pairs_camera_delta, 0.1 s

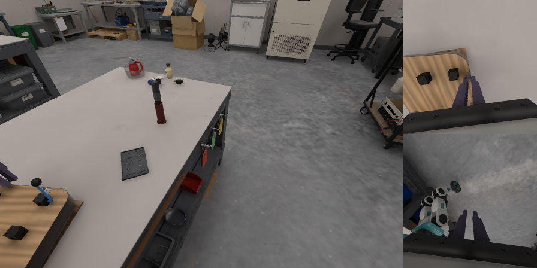R 660 303 177, -35 89 30, 71 46 -53, 18. L -590 142 542, 17 76 63, 9 -65 76, 11. Base. Camera 556, 0 -76 -65

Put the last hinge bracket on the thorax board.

R: position x=+0 y=-1 z=-1 rotation rx=+0.0 ry=+0.1 rz=+0.0 | L: position x=+8 y=+7 z=-4 rotation rx=+0.0 ry=+0.2 rz=-0.3 grip=-11 | base forward=+0 left=+0 turn_left=+0.0
